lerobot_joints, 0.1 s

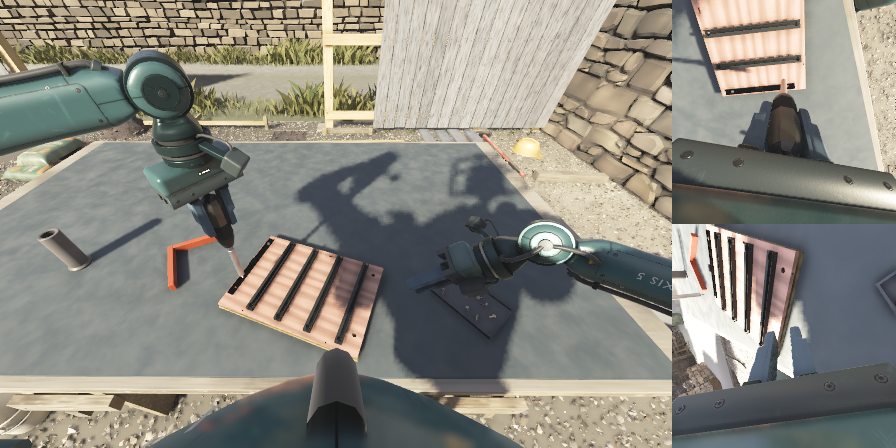R joints 52 70 -68 121 -79 48 29, 385 -156 91, 11 70 -71, 16 -71 -68, 16. L joints 104 49 -92 109 102 -94 -68, 424 197 218, -1 -1 -100, -78 63 0, 30. Torso joints 332. Base. Head 0 43. Camera 112 0 505, 73 0 -68, 0 -100 0
{"right_j1.pos": 52.0, "right_j2.pos": 69.8, "right_j3.pos": -68.4, "right_j4.pos": 120.7, "right_j5.pos": -78.5, "right_j6.pos": 47.7, "right_j7.pos": 29.4, "right_grip.pos": 15, "left_j1.pos": 103.6, "left_j2.pos": 49.1, "left_j3.pos": -92.1, "left_j4.pos": 109.4, "left_j5.pos": 102.1, "left_j6.pos": -94.3, "left_j7.pos": -68.2, "left_grip.pos": 27, "t1.pos": 331.8, "forward.pos": 0.0, "left.pos": 0.0, "turn_left.pos": 0.0, "pan.pos": 0.1, "tilt.pos": 42.9}

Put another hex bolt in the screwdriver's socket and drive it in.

{"right_j1.pos": 54.7, "right_j2.pos": 71.3, "right_j3.pos": -69.9, "right_j4.pos": 121.1, "right_j5.pos": -82.7, "right_j6.pos": 53.2, "right_j7.pos": 47.3, "right_grip.pos": 15, "left_j1.pos": 102.0, "left_j2.pos": 53.0, "left_j3.pos": -94.1, "left_j4.pos": 110.2, "left_j5.pos": 99.5, "left_j6.pos": -92.4, "left_j7.pos": -71.8, "left_grip.pos": 0, "t1.pos": 334.2, "forward.pos": 0.0, "left.pos": 0.0, "turn_left.pos": 0.0, "pan.pos": 0.0, "tilt.pos": 42.9}
